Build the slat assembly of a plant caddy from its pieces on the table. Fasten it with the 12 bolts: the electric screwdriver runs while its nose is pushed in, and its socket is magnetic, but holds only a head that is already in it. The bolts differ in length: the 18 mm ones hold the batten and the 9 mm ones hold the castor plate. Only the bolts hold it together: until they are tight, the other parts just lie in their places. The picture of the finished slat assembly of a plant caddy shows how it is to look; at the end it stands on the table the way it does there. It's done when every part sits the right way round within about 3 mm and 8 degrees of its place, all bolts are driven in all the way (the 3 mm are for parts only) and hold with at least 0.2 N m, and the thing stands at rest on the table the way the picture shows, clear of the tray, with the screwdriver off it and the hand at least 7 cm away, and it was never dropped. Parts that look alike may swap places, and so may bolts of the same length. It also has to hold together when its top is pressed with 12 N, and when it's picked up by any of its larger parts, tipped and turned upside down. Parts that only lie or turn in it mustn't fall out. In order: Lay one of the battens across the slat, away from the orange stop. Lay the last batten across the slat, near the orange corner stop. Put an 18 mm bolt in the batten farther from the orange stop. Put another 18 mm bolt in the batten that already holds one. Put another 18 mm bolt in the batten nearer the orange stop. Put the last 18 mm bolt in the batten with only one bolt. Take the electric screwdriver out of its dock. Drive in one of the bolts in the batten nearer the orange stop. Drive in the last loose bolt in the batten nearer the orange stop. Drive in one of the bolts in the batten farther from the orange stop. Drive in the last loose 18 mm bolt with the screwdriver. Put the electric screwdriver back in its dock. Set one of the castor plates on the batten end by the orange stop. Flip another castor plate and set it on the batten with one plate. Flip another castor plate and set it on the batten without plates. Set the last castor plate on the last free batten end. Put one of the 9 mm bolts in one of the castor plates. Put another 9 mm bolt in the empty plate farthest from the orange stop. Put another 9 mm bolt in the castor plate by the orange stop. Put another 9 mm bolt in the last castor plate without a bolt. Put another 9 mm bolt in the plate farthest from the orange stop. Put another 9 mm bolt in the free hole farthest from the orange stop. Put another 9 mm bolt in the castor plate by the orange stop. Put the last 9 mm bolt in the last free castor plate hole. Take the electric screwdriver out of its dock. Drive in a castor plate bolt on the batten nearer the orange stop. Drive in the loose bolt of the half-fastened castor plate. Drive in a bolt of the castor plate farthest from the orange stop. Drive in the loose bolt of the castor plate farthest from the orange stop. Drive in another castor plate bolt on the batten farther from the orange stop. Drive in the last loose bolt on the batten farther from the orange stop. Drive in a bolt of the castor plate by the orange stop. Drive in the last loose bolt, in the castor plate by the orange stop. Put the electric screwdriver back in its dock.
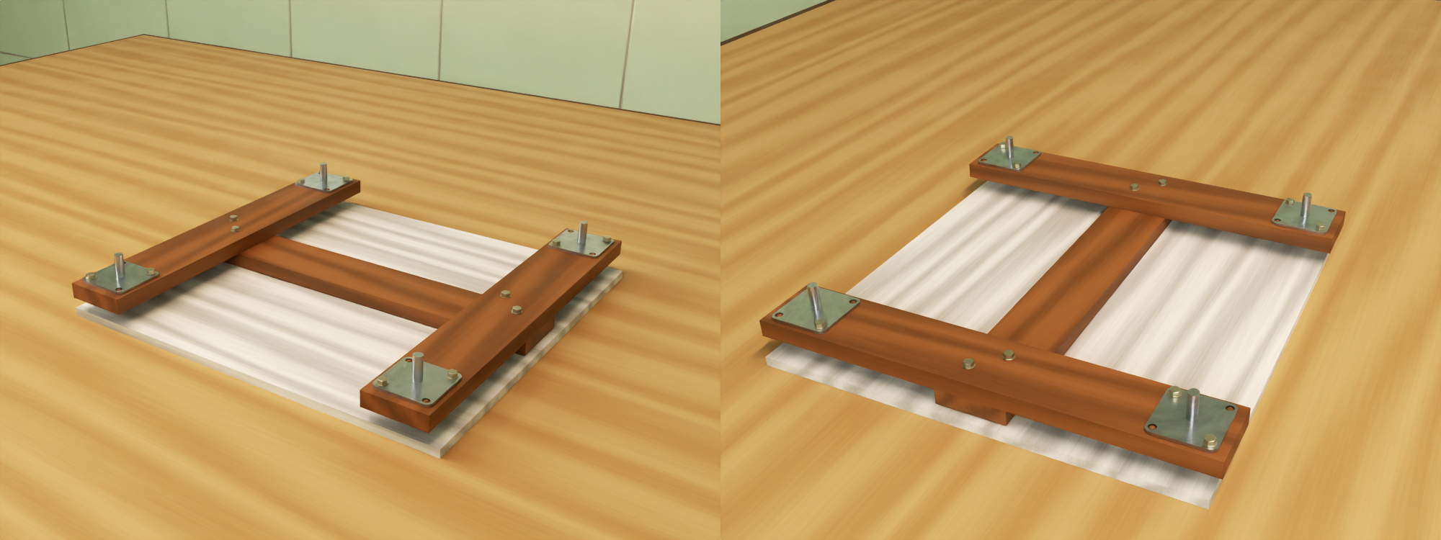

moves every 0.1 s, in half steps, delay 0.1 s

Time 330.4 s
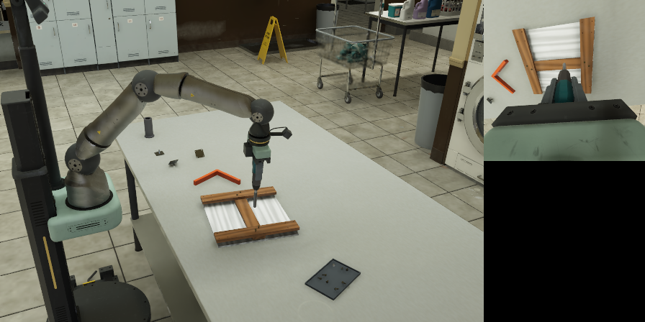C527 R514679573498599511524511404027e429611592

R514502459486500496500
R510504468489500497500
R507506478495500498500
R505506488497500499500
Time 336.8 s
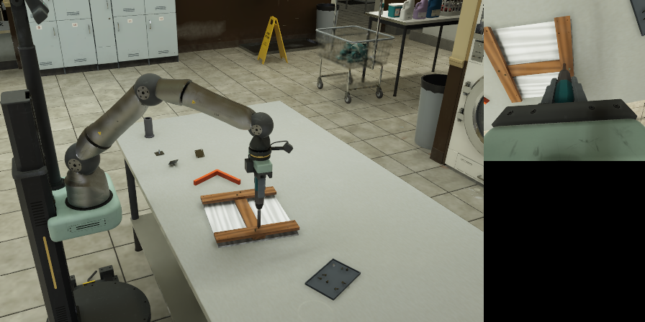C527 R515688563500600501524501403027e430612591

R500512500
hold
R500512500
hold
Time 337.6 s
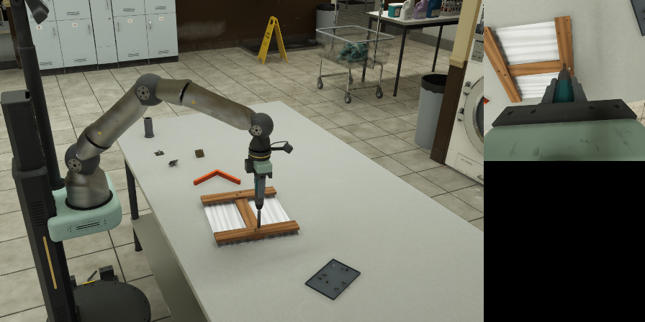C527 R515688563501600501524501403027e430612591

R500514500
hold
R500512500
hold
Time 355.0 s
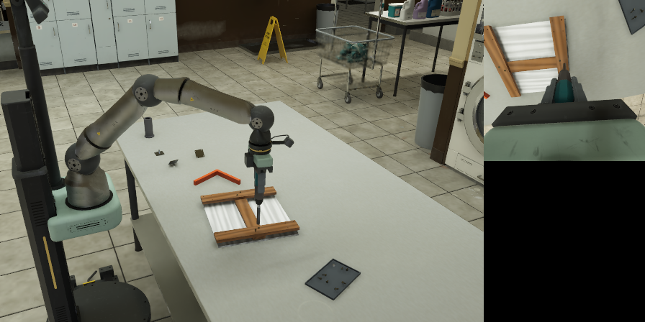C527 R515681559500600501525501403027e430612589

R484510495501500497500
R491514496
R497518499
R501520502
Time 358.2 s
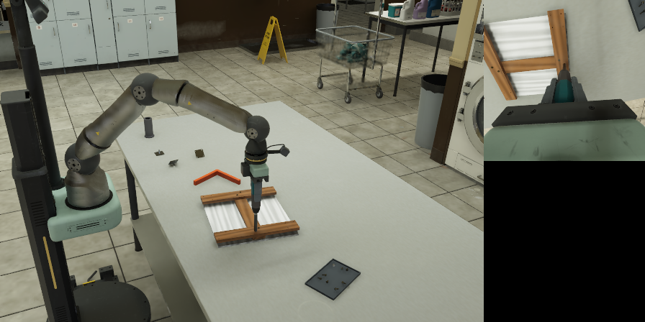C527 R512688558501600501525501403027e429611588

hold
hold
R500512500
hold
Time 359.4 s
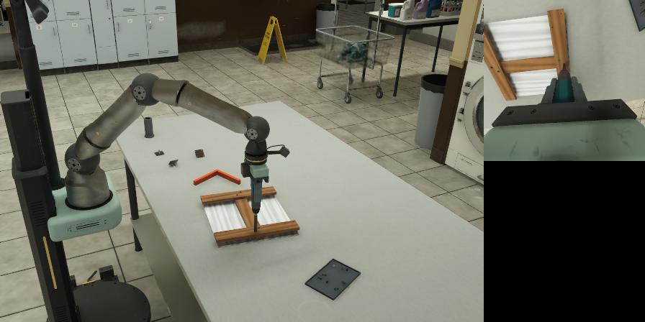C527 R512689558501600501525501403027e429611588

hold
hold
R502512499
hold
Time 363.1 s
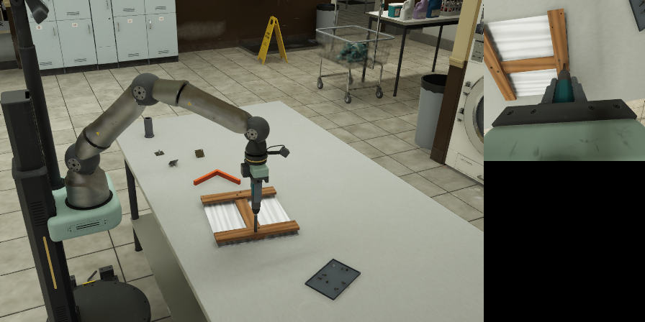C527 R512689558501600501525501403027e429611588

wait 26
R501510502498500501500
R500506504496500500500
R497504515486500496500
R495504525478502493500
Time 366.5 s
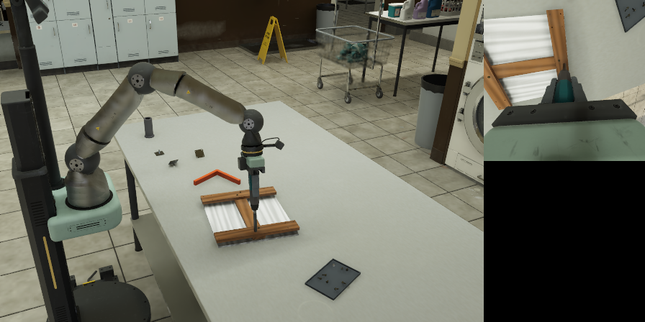C527 R510689567507597475523474406027e423604603

R495510525481498494500
R497508515489498497500
R498506508496500497500
R498498505
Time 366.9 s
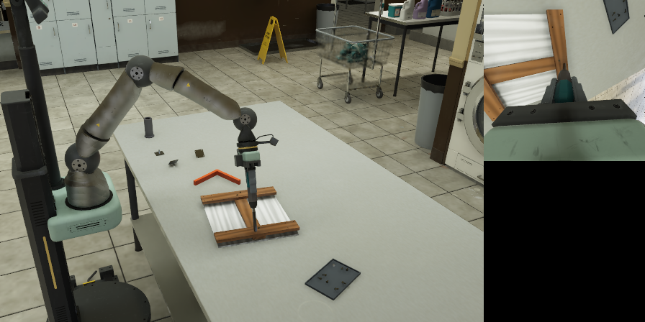C527 R509691571510592462522460411027e421602609

R500480504
R500458504503500501500
R504452498508500502500
R513460491518500504500
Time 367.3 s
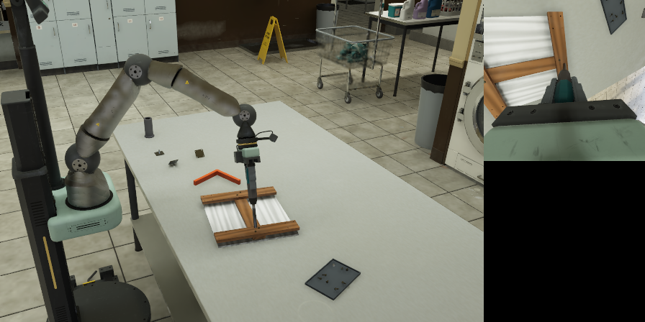C527 R509685572510592463522462410027e419601608

R520474483526500507500
R524484476530500509500
R527492474532500510500
R525498475532500508500
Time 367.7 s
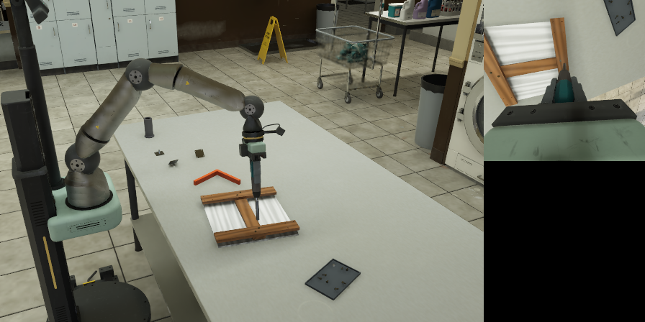C527 R514679568504598483524482405027e426607598

R518506479525500505500
R510512485518500504500
R505508493
R501502497503500501500
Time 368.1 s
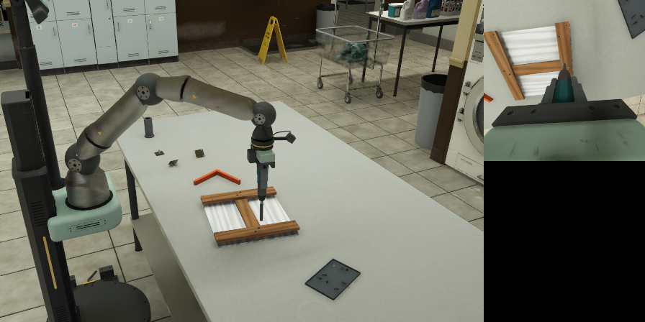C527 R517681564500600500524500403027e431613590

hold
hold
hold
hold
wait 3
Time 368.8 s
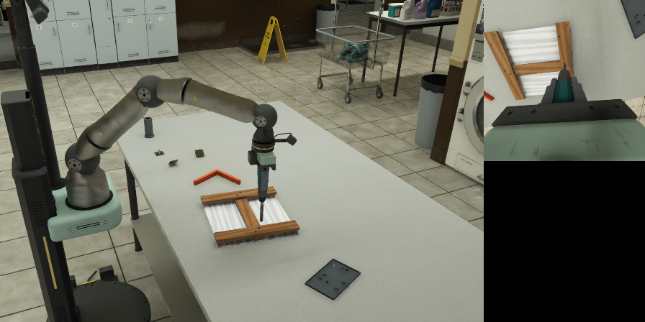C527 R517681564500600501524501403027e431613590

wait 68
R498500501
R490506498
R487512498
R492516498
R497522499
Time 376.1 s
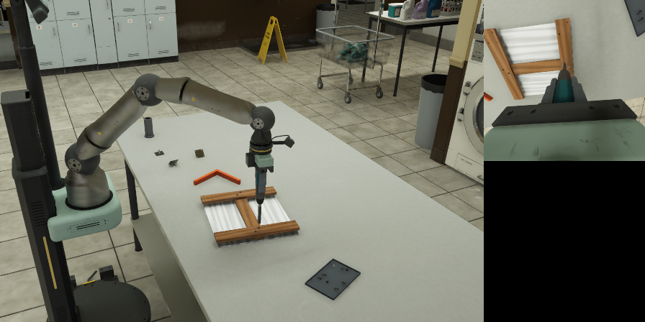C527 R515684563500600501524501403027e430612590

R498524501
R500522500
R500518500
R500514500
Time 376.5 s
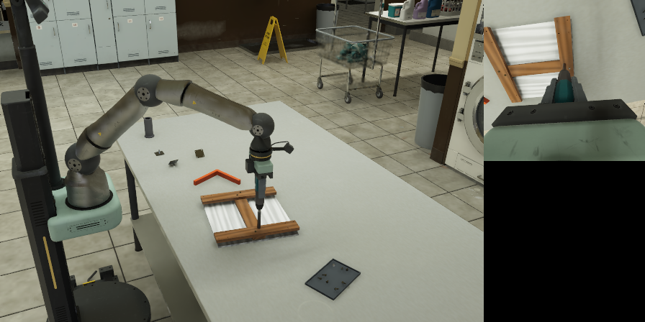C527 R515688563500600501524501403027e431612590

R500514500
hold
R500510500
R500512500500500500500
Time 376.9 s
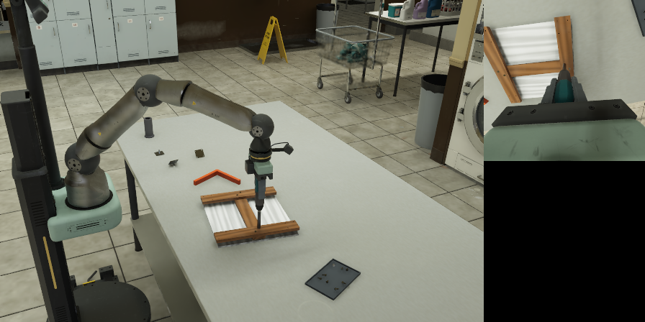C527 R515689563500600501525501403027e431612590

hold
hold
hold
hold
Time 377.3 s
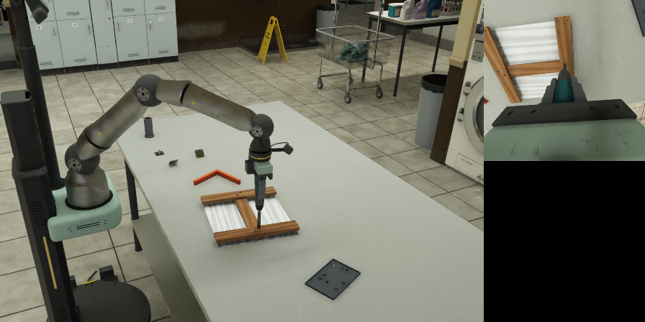C527 R515689563500600501525501403027e430612590

hold
hold
hold
hold
R500514500
hold
R500512500
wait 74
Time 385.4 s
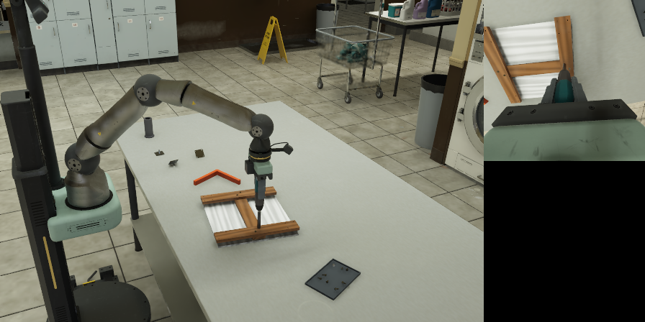C527 R515689563501600501525501403027e430612590

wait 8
R501510502
R498506505497500499500
R498502513489500497500
R495502521479500495500
R493506529474500493500
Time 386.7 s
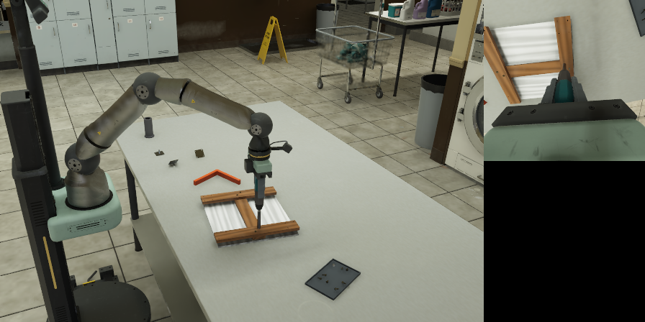C527 R515688565502600494525494403027e428609595

R492508532470502491500
R493510533470502491500
R493512533471500493500
R495512525478500493500
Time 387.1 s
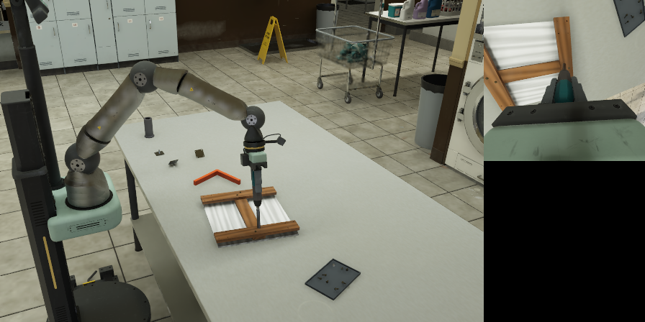C527 R513689572507596474524473407027e424605605

R498508517486500496500
R498504510494500497500
R498500505
R498478505
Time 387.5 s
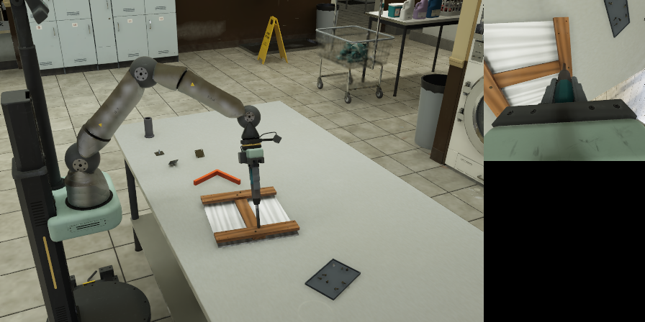C527 R512690576511591461522459411027e422604613

R499448507
R494432510
R492434515
R490440519
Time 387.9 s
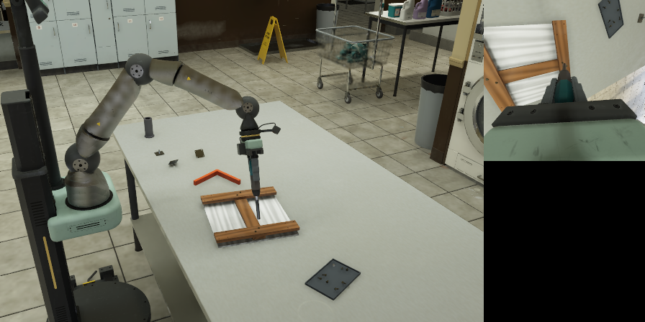C527 R511681578511592462522460411027e419601612

R484448522501500502500
R483456527503500501500
R479464534
R473472539503500501500
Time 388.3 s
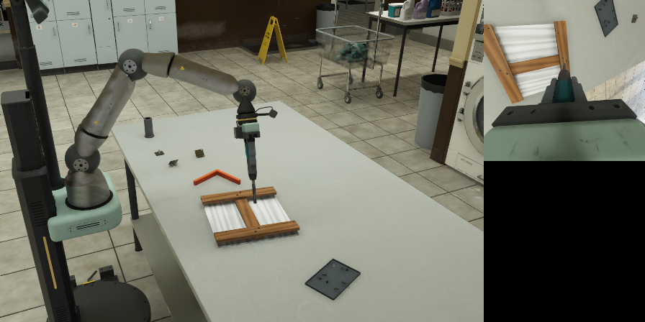C527 R508669584511592463522461410027e412597613

R469480544
R464488548503500501500
R465494553503500501500
R462496556504500503500
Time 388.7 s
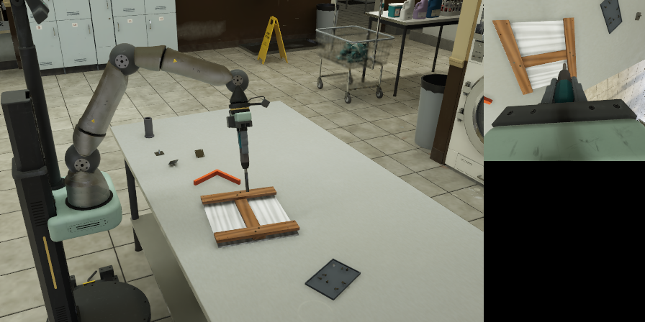C527 R500665594510593465523463410027e405593615

R460496562504500503500
R456494566504500500500
R454494572505500502500
R451494574505500502500
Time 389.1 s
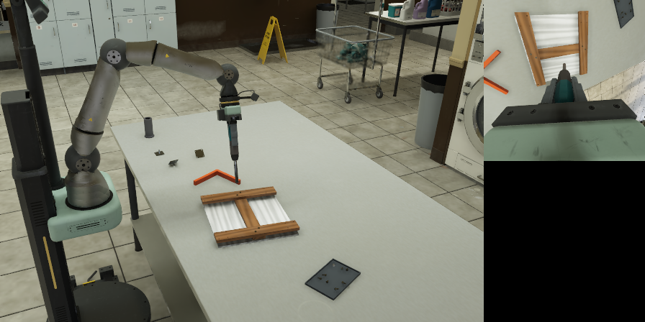C527 R491664608510594468523466409027e397590617

R448496577505500502500
R446496581505500502500
R446496585504500503500
R444496586504500503500
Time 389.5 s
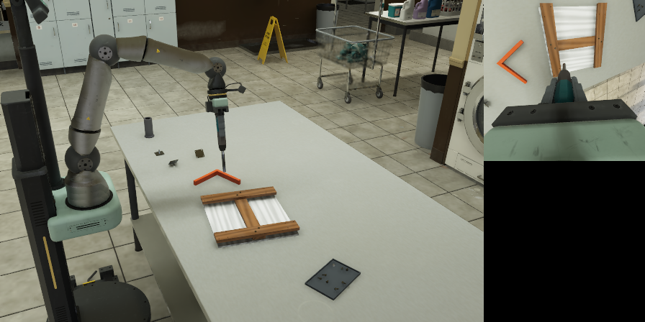C527 R480664626508595472523470407027e389587618

R444496586505500502500
R442496587508500502500
R440496588
R441498590505500502500
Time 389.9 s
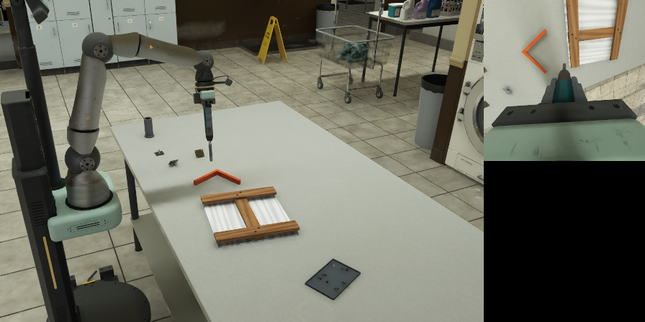C527 R467663646507597476524475406027e384586619

R440498593506500503500
R437496590506500503500
R434498589507500501500
R434498589507500501500
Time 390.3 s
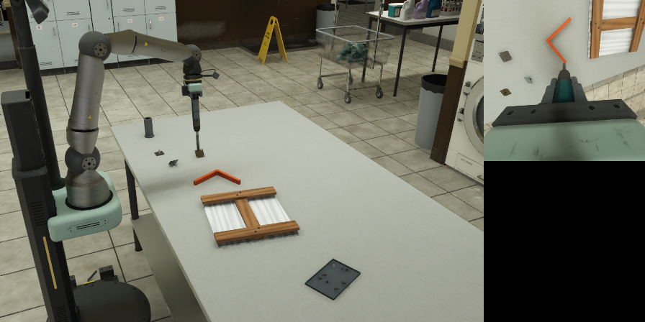C527 R455663664506598479524479405027e382586621

R436498593505500502500
R439500594505500502500
R438500592505500502500
R437498590506500503500
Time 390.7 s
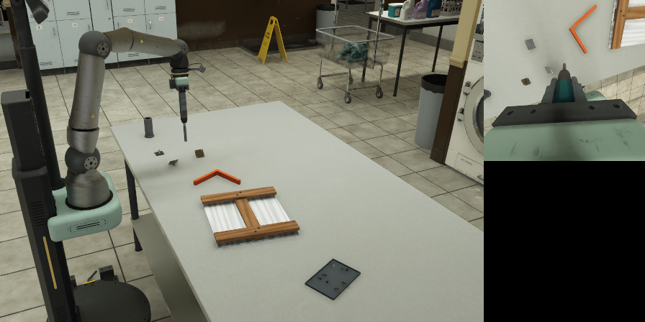C527 R438663687505599484524483404027e381587627

R439498589508500502500
R442498587507500501500
R442498587505500502500
R444500586505500502500
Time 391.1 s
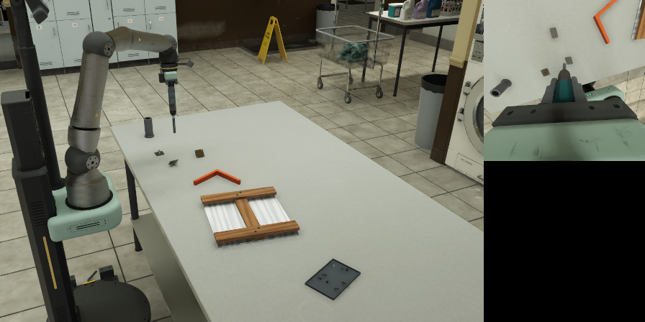C527 R425662707503599489524488404027e382590636

R445502584505500502500
R446498578505500502500
R449496575505500502500
R451496574505500502500
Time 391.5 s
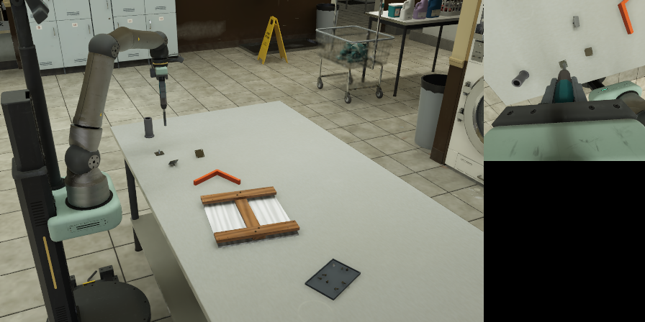C527 R414663723502600492524492403027e383593643

R454502572505500502500
R456504566505500502500
R457500564504500500500
R459498560504498500500
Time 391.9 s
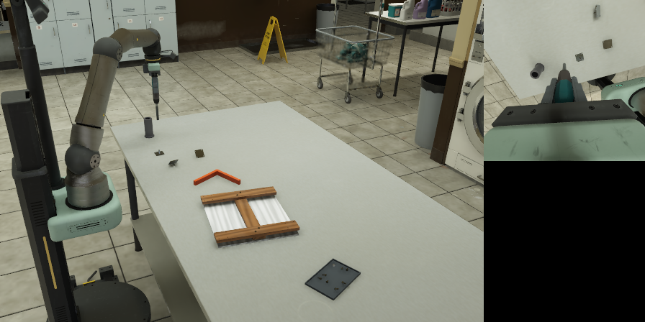C527 R402663741501600496524496403027e382600657

R465500553505498502500
R469502548
R470504545503502501500
R472504542503500501500
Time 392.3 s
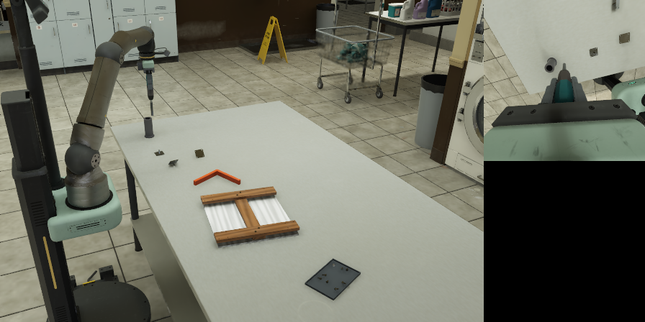C527 R394663753500600499525499403027e381606665

R478500535503500501500
R482498530503500501500
R485500524
R488502515
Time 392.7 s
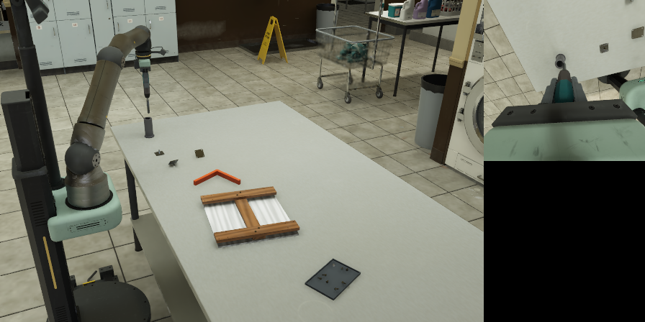C527 R390663760500600500525501403027e379611671

R491502509502500499500
R496500505
hold
hold
